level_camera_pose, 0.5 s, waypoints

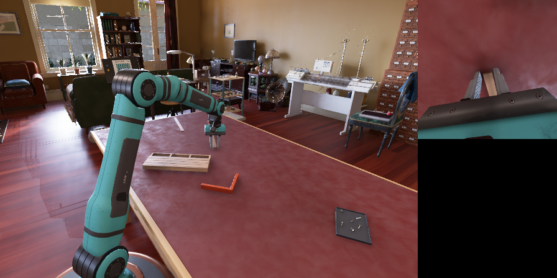R 32 561 1257, 0 100 4, -100 0 -8, 28. Base. Camera 578, 0 38 92, 100 0 0
R508640564500600504400500492028 B500500500

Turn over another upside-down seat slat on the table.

R508641564500600504400500491022
